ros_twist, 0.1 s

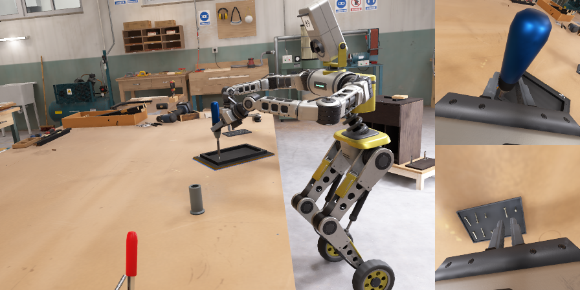R 431 -464 38, 0 0 -100, 98 18 0, 14. L 624 82 174, 58 -62 -53, -73 -69 0, 34. Base. Camera 937 1622 521, -19 -95 -26, -97 22 -8

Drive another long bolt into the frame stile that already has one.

right_twist: {linear: {x: 0.000, y: 0.000, z: 0.000}, angular: {x: 0.00, y: 0.00, z: 0.00}}
right_gripper: {position: 0.014}
left_twist: {linear: {x: 0.000, y: 0.000, z: 0.000}, angular: {x: 0.00, y: 0.00, z: 0.00}}
left_gripper: {position: 0.024}
cmd_vel: {linear: {x: 0.000, y: 0.000}, angular: {z: 0.00}}
